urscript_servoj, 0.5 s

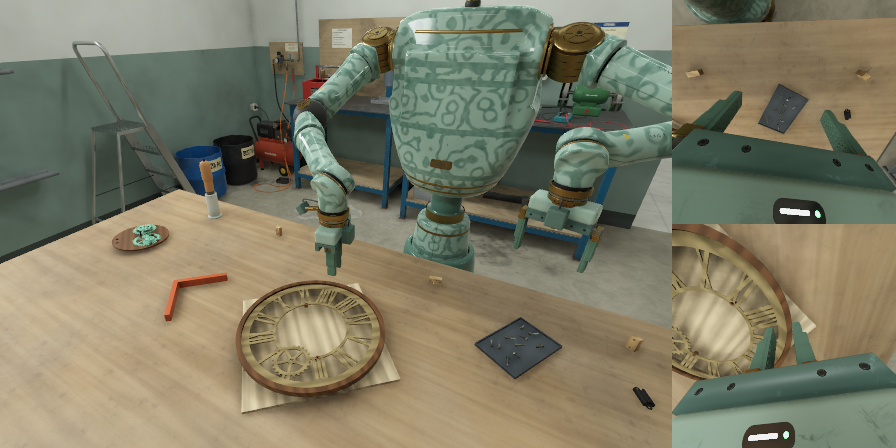R joints 64 19 -82 66 92 -92 -25, 518 -129 89, 0 0 -100, -98 -18 0, 24. L joints 57 63 -74 120 97 -99 71, 367 290 172, 0 0 -100, 26 97 0, 110. Torso joints 403. Base. Camera 1098 218 578, -75 -44 -49, -50 87 -1
servoj([1.1217, 0.3362, -1.4283, 1.1552, 1.6072, -1.6011, -0.4374]) # right
rq_move(199) # right
servoj([0.9866, 1.1075, -1.2884, 2.0895, 1.6982, -1.7334, 1.2397]) # left
rq_move(0) # left
set_torso([0.403])
set_base([0.000, 0.000, 0.0000])

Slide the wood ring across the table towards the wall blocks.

servoj([1.0509, 0.2874, -1.4301, 1.0303, 1.5213, -1.4868, -0.5372]) # right
